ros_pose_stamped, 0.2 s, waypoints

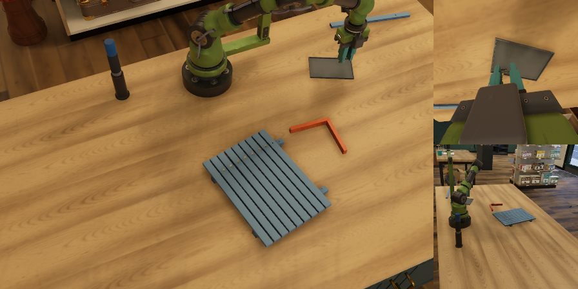R 136 445 56, 0 0 -100, -3 -100 0, 20. Camera 1026 -385 1171, -53 22 -82, 38 92 -1
pose: {position: {x: 0.1360, y: 0.4454, z: 0.0564}, orientation: {x: -1.000, y: 0.013, z: 0.002, w: 0.001}}
gripper: {position: 0.0205}

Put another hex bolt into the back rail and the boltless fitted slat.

pose: {position: {x: 0.1407, y: 0.4361, z: 0.0663}, orientation: {x: -0.994, y: -0.108, z: 0.002, w: 0.001}}
gripper: {position: 0.0188}
